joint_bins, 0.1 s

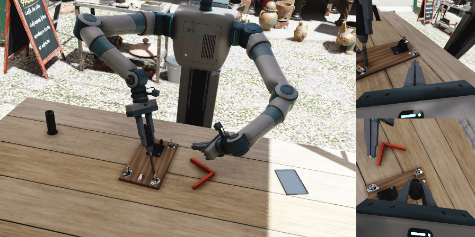R joints 102 35 -116 102 -99 45 14, 698 -112 151, 34 31 -89, 83 -55 13, 33. L joints 72 27 -87 62 133 -86 94, 602 73 94, -53 -63 -57, -84 49 23, 2. Torso joints 683. Base. Camera 1759 149 982, -83 -12 -54, -19 98 8

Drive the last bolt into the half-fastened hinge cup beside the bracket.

133 131 129 132 137 130 124 45 128 128 128 128 128 128 128 0 128 128 128 128
